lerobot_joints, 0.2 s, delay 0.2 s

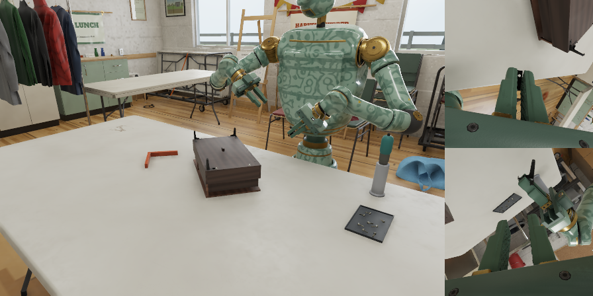R joints 56 40 -46 115 116 -81 17, 443 -54 258, 1 79 -61, -90 28 34, 22. L joints 33 37 -35 119 97 -86 86, 425 81 151, 12 -71 -70, 16 -68 72, 7. Torso joints 311. Base. Camera 1416 585 515, -70 -61 -36, -65 76 -1
{"right_j1.pos": 56.4, "right_j2.pos": 40.4, "right_j3.pos": -45.5, "right_j4.pos": 114.7, "right_j5.pos": 116.4, "right_j6.pos": -81.2, "right_j7.pos": 17.2, "right_grip.pos": 20, "left_j1.pos": 32.6, "left_j2.pos": 37.3, "left_j3.pos": -34.6, "left_j4.pos": 119.0, "left_j5.pos": 96.7, "left_j6.pos": -86.1, "left_j7.pos": 86.3, "left_grip.pos": 6, "t1.pos": 311.5, "forward.pos": 0.0, "left.pos": 0.0, "turn_left.pos": 0.0}

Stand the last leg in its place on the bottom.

{"right_j1.pos": 46.6, "right_j2.pos": 39.5, "right_j3.pos": -36.1, "right_j4.pos": 114.4, "right_j5.pos": 120.2, "right_j6.pos": -78.4, "right_j7.pos": -10.0, "right_grip.pos": 20, "left_j1.pos": 34.0, "left_j2.pos": 35.8, "left_j3.pos": -34.2, "left_j4.pos": 116.4, "left_j5.pos": 102.7, "left_j6.pos": -82.5, "left_j7.pos": 107.8, "left_grip.pos": 0, "t1.pos": 311.6, "forward.pos": 0.0, "left.pos": 0.1, "turn_left.pos": 0.0}
